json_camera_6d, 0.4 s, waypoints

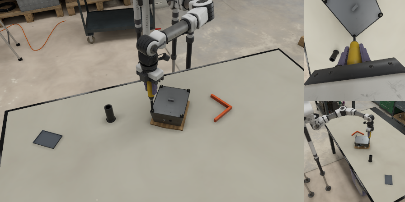R -4 -49 1062, 5 70 72, 74 45 -49, 30. Base. Camera 954, -4 -70 -72
{"arm": {"position": [-0.004, -0.049, 1.062], "rotation": [0.666, -0.560, 0.493, 0.744, 0.450, -0.494], "gripper": 0.030}, "base": [0.000, 0.000, 0.000]}

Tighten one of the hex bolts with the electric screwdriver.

{"arm": {"position": [-0.005, -0.046, 1.064], "rotation": [0.668, -0.553, 0.499, 0.743, 0.456, -0.489], "gripper": 0.020}, "base": [0.000, 0.000, 0.000]}
